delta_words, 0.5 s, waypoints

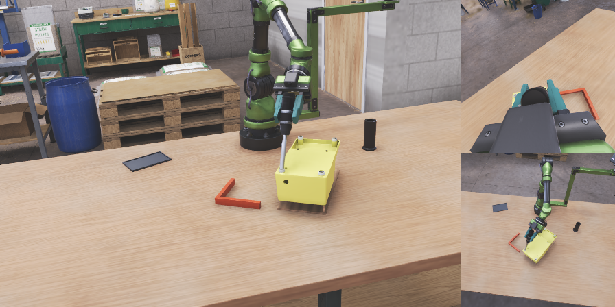R 118 357 1098, -30 56 -77, -93 0 37, 37. Camera 604, -3 38 93, 100 7 0

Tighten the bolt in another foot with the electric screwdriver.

R right 3 up 7 away 4 tipaway 1 tipright 1 close 37
